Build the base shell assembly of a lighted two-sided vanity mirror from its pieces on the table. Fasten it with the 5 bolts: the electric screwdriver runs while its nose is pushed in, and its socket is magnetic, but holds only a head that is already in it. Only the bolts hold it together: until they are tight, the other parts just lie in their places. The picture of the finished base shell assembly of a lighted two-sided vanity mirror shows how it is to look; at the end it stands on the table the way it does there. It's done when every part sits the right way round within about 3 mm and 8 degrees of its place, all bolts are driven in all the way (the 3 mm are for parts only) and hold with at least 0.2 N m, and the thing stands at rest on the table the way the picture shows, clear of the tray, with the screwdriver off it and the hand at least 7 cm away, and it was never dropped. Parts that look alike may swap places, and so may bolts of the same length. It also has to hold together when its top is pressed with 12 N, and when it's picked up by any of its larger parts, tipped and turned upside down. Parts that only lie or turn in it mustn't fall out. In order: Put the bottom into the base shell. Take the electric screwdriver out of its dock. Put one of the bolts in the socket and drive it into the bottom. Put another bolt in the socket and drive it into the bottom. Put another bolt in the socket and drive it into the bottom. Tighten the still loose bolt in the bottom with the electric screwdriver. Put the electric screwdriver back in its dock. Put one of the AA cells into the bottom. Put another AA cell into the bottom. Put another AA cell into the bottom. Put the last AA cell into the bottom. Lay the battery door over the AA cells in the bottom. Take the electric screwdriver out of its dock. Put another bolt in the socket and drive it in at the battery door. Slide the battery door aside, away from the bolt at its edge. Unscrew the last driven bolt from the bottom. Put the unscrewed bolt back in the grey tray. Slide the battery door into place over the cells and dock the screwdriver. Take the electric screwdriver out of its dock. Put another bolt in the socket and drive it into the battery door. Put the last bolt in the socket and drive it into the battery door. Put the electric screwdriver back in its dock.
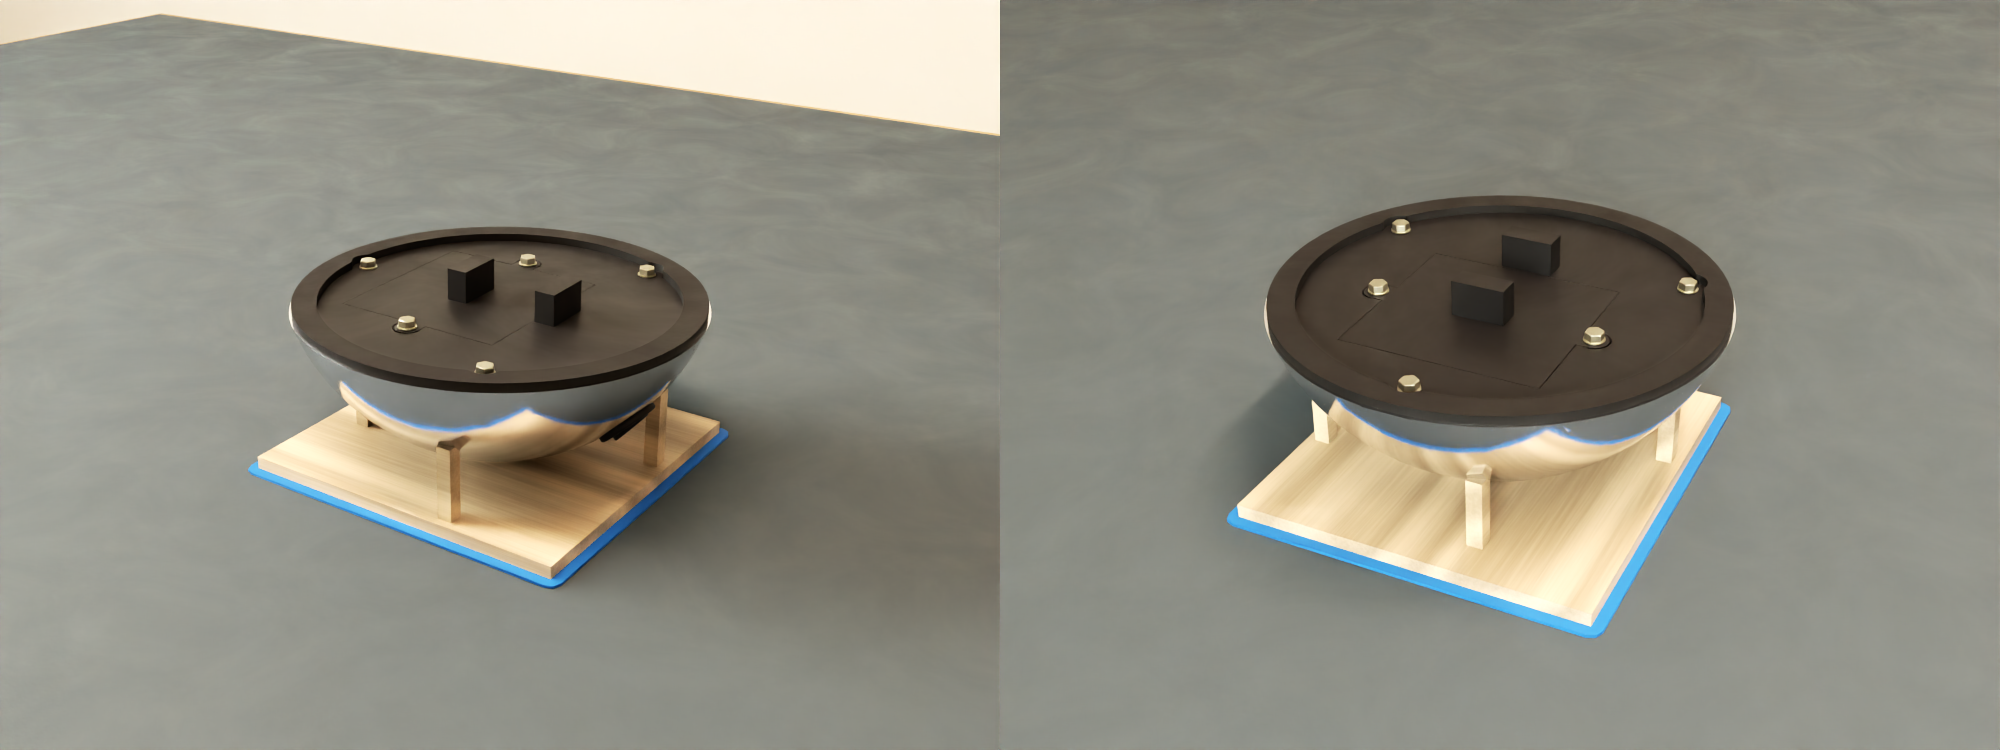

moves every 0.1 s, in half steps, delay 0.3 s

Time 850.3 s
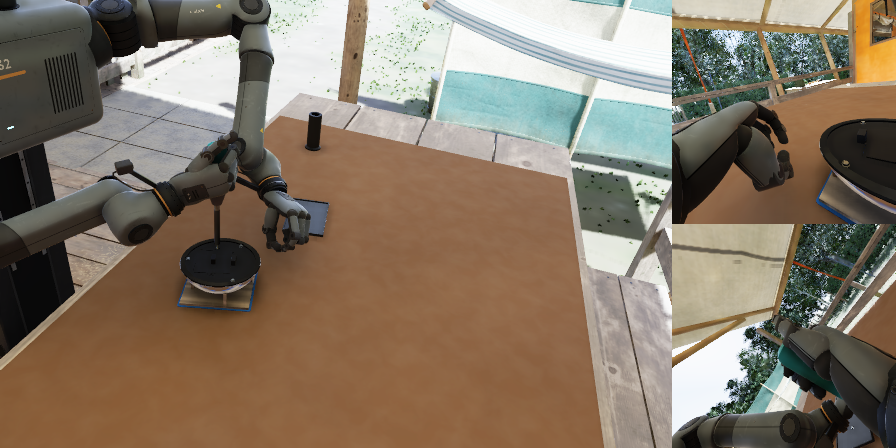C534 R460613474519467592596485475000t572593578i524539591m506528577r488526571e344644402 L485668467504576435425545548001t517466607i525441609m506456575r487460567e455580571

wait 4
R500500500
R500502500
hold
R501504502
R500498500
hold
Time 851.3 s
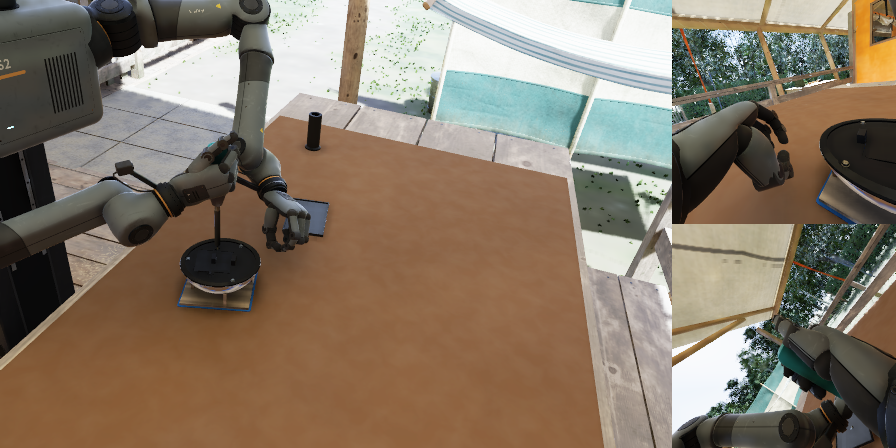C534 R460613474519467592596485475000t572593578i524539591m506528577r488526571e344644402 L484668467504576435425546548001t517466607i525441609m506456575r487460567e455580571

hold
hold
hold
hold
hold
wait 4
